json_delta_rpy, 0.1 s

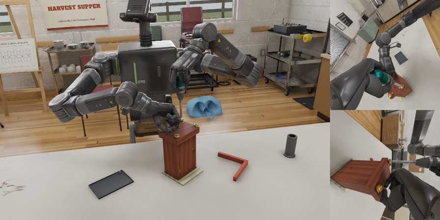R 499 51 199, 58 40 -71, -57 82 0, 0, tips 17 37 106, 19 57 108, 6 44 74, -10 40 66, -21 39 60. L 407 97 337, 3 -4 -100, -50 86 -4, 26, tips 16 -27 124, 23 -68 125, 6 -69 125, -10 -43 56, -22 -42 51. Base. Camera 1331 -71 654, -91 10 -40, 13 99 -5

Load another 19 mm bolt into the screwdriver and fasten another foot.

{"left": {"position": {"x": -0.1, "y": -0.1, "z": -0.8}, "grip": 0.12}}
